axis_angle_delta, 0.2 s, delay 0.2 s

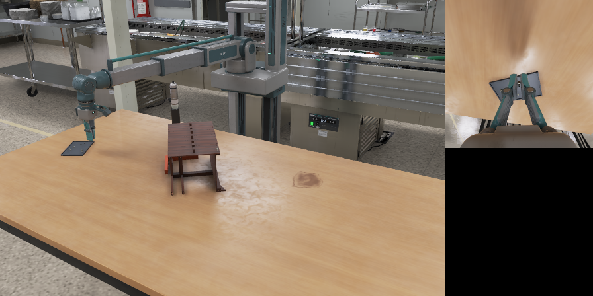R 1012 -154 71, -1 -5 -100, 96 27 -2, 6. Base. Camera 2161 1266 763, -76 -50 -40, -54 84 -3

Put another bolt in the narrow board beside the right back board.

position: -0.7 10.7 4.2; rotation: -0.37 0.09 0.93 38.2; gripper: 0.0
base: 0.0 0.0 0.0
